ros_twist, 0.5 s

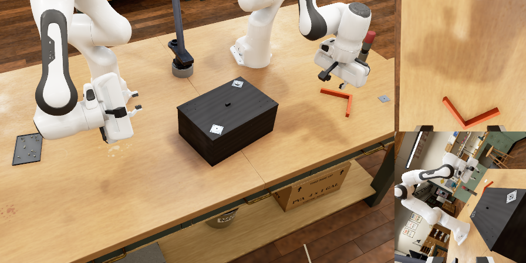R 449 -343 290, 0 100 0, 50 0 -87, 30. L 542 378 197, 0 1 -100, -98 -21 0, 50. Camera 1279 -528 998, -64 30 -71, 43 91 0

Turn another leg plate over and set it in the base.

right_twist: {linear: {x: 0.000, y: 0.000, z: 0.000}, angular: {x: 0.00, y: 0.00, z: 0.00}}
right_gripper: {position: 0.030}
left_twist: {linear: {x: 0.007, y: 0.221, z: -0.030}, angular: {x: 0.00, y: 0.00, z: -0.24}}
left_gripper: {position: 0.050}
